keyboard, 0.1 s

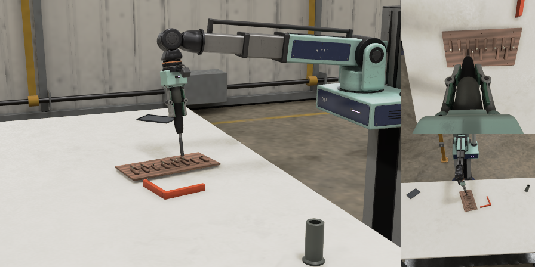R -77 426 1884, 10 98 -17, -87 0 -50, 29. Base. Camera 601, 0 26 97, 100 1 0

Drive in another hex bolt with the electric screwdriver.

> f2 x29
